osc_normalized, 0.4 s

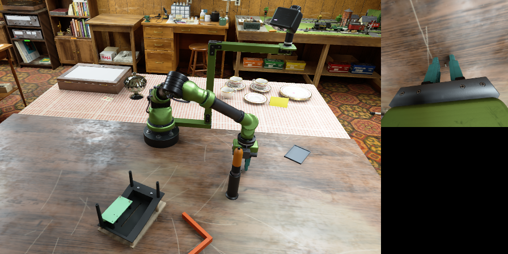R 181 372 779, -1 0 -100, 0 100 0, 26. Camera 1036 231 1515, -83 -7 -55, -10 99 2

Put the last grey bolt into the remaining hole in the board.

[-0.002, -0.001, -0.041, 0.000, 0.000, 0.000, 0.56]
